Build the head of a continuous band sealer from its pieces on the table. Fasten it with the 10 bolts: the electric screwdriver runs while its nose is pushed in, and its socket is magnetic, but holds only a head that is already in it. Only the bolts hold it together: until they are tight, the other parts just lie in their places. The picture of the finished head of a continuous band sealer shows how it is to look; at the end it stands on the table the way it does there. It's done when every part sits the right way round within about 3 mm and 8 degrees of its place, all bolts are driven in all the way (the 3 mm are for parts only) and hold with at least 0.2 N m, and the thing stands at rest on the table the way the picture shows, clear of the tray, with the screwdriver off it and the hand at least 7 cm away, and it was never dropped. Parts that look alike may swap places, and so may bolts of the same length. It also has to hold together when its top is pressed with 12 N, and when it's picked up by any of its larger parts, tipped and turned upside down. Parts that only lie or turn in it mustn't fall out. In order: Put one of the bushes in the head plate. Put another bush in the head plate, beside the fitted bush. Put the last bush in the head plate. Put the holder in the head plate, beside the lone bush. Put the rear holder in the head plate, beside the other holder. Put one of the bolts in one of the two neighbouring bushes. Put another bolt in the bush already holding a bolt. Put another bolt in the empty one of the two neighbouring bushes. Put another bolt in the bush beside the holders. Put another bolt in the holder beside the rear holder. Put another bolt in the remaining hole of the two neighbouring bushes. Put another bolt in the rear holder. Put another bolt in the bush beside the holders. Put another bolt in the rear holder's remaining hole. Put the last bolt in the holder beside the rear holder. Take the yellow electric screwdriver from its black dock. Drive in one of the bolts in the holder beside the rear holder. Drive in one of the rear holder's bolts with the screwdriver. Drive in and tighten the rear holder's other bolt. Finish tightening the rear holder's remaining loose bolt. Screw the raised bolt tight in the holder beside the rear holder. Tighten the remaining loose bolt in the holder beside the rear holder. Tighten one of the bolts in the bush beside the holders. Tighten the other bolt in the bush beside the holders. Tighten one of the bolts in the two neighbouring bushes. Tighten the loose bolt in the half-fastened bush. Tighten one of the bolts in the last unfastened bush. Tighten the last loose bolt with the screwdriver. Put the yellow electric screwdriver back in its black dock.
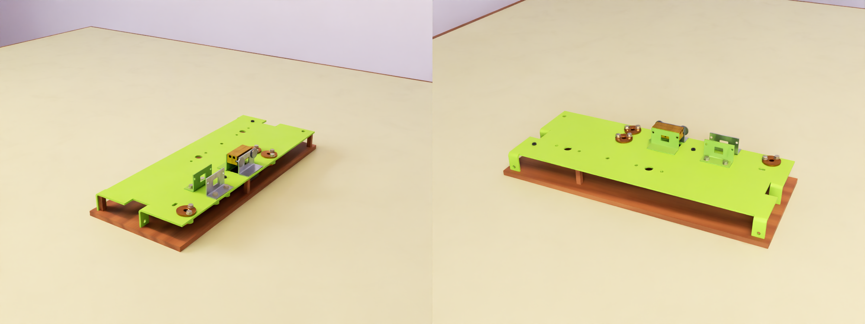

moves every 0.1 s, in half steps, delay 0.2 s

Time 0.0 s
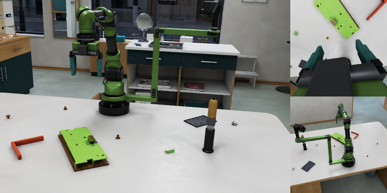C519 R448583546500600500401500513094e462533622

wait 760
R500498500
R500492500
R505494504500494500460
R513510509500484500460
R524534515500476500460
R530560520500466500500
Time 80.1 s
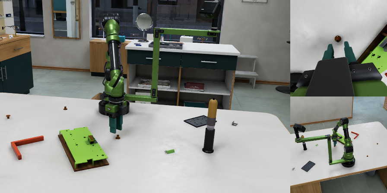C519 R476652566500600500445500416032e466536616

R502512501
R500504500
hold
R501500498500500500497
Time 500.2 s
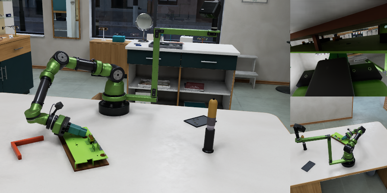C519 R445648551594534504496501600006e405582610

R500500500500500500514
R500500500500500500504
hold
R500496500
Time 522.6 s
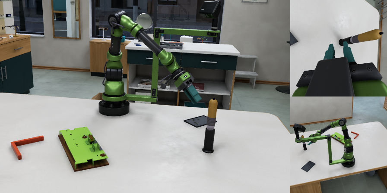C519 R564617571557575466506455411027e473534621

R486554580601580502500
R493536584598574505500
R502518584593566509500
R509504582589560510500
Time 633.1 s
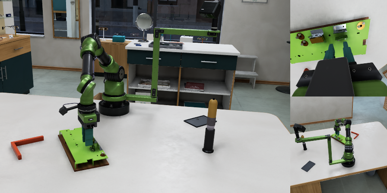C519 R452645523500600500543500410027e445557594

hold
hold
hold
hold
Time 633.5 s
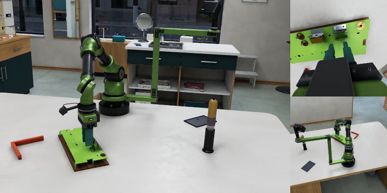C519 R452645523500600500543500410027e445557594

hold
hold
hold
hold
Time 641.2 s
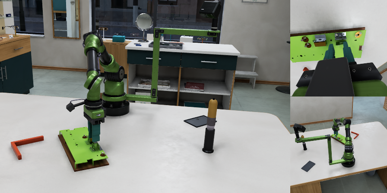C519 R460642525500600500552500415027e447554596

R589506537500466500500
R589508540500466500500
R590506543500466500500
R587506543501468498500
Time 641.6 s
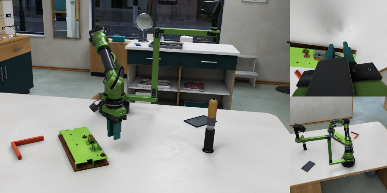C519 R479643533500600500572500431027e453550598

R586506545500468497500e520496501
R586506548498468499500
R586506550500466500500
R582504552500466500500
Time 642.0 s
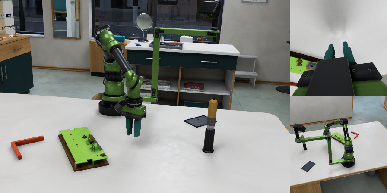C519 R498644543501600500587499450027e459548599

R579504552500468500500
R578504554500468500500
R578506557501466498500
R574506558501466498500
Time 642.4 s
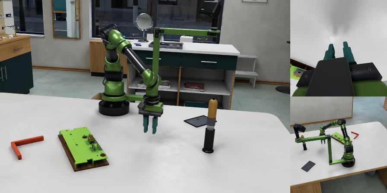C519 R516645554500600500596500473027e466547599

R573506560500468500500
R573506563500468500500
R573506565500466500500
R570506566498466499500
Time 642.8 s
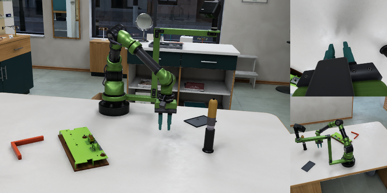C519 R532646566500600500600500498027e473547599

R569504567498466499500
R569504570500468500500
R566504570500468500500
R565506572500466500500
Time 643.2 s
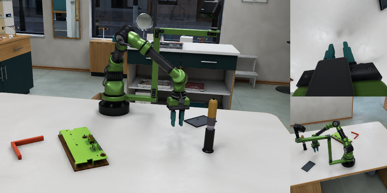C519 R547647581501600499597499524027e482548600

R564506573500466500500
R562506575500466500500
R558506577498466499500
R557506578500464497500
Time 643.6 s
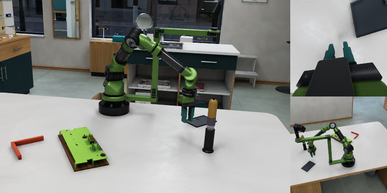C519 R561649597500600499588500547027e493551602

R556506580501464498500
R554506581500466500500
R548508576500468500500
R537510561500474500500
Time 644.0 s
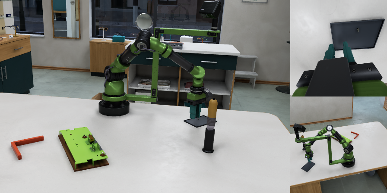C519 R574650614501600499573500569027e504555605

R526512543500480500500
R514512523
R505510507
hold
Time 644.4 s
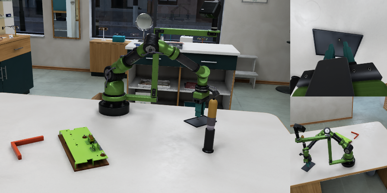C519 R581652626501600499559500581027e513558609

R500502500
hold
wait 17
R500502500500498500486
R500506500
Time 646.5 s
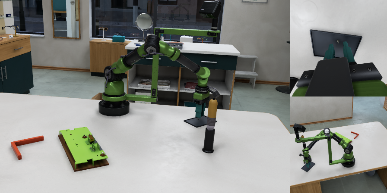C519 R581653626501600499559500581027e514559610

R500512500500498500500
R500518500500498500500
R500518500
R500514500
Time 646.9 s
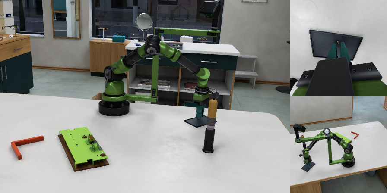C519 R581655626501600499558500581013e514560609

R500510500e501510493
R500508500
hold
hold
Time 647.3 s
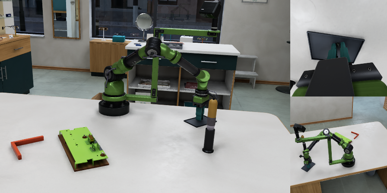C519 R581658626501600499558500582013e515562608

R500500500500500500487
hold
hold
hold
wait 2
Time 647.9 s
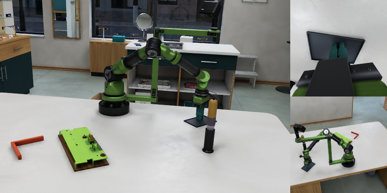C519 R581658626501600499558500582006e515562608

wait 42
R500498500
R501492498500504500500
R501488498500518500500
R500486497500536500500
R498486496501552498500
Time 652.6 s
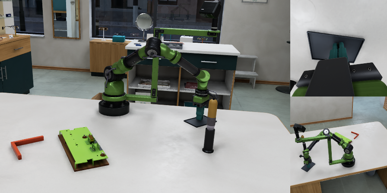C519 R581657626501600499560500580006e515562608

R498490496501566498500
R498494496500572500500
R500494497500572500500
R501494496501574498500
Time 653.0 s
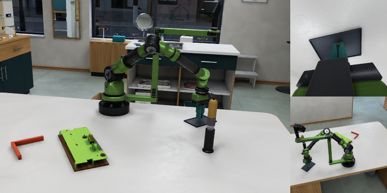C519 R581655625501600500588499548006e514559610

R500496494501574498500
R498496496501574498500
R498496496502574501500
R498498496502574501500e500496506
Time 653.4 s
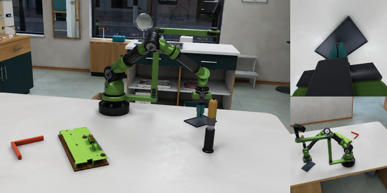C519 R581654624502600499600498495006e514557613

R500498494501574498500e497502495
R498498496501572498500
R498498496501572498500
R500498494500574500500e499498502
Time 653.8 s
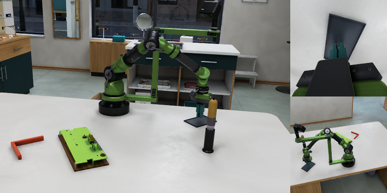C519 R581653623502600500582498443006e514556614

R500500494502574501500e499504492
R500500494503574500500
R498498496501574498500
R498498496500574500500e497500497
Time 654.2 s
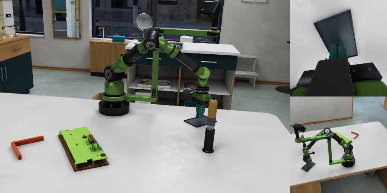C519 R580653622501600500541499409006e513556614

R500500497503574500500
R500502494503574500500
R500500494500574500500e498500499
R498500496500574500500
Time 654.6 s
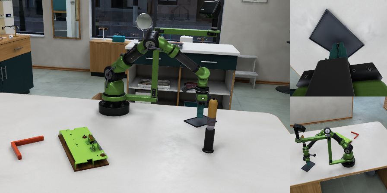C519 R580653621502600500486500401006e513555614

R498500496501574498500
R500500497501574498500e499498502
R500500494503574500500e497504492
R500500494503574500500
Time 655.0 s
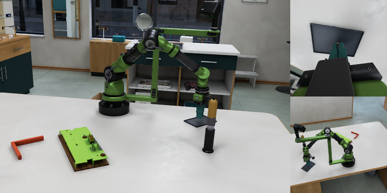C519 R580653620502600499436501423006e513554615

R498500496500574500500e500500500
R498500496500574500500
R498502496503574500500e500500500
R500502494503574500500e498502496
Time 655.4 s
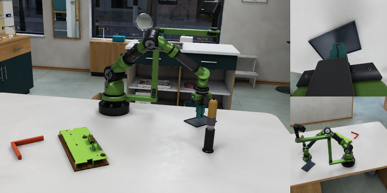C519 R580653619501600500405501468006e513555614

R500502494500574500500e498504493
R500502494500574500500
R498502496501574498500e500500500
R500502497501574498500e498502496
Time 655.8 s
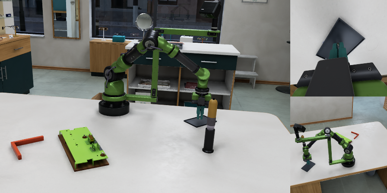C519 R580653618501600500403501523006e513555614

R500504494503574500500
R500506494503574500500e502502501
R498506496500572500500e500502497
R498506496502572501500
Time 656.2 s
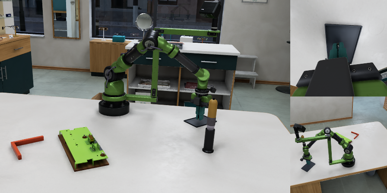C519 R580654617502600501429501571006e513555614

R498508496502568501500
R498510496500558500500
R500512497500538500500
R500512500500520500500
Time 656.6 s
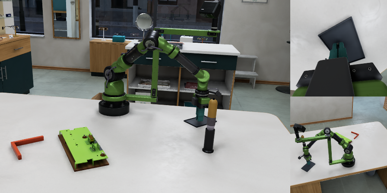C519 R579655616501600501469500595006e513555614

R500510500
R500506500
hold
hold
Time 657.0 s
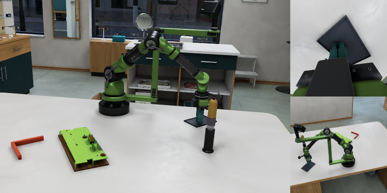C519 R579658616501600500487500599006e515555615

R500500500
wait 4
R500500500500502500514
R500500500500502500506
hold
hold
